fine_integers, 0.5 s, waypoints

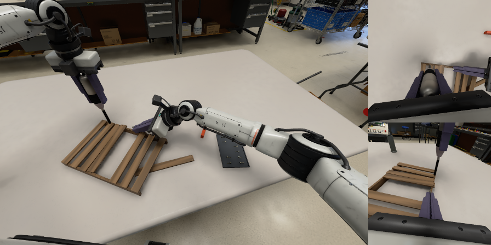R 506 239 42, 8 82 -57, 99 -10 0, 2. L 536 369 160, 2 0 -100, 4 -100 0, 36. Base. Head 6 48. Camera 149 8 505, 66 7 -74, 11 -99 0
50632,23912,4220,-17345,-15651,-9107,175,53602,36910,16001,-31386,-620,-360,3579,0,0,0,1112,8382

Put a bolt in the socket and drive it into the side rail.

50670,23817,3825,-17345,-15707,-9075,2,53445,36879,16919,-31698,-636,-586,47,0,9,3,1178,8381
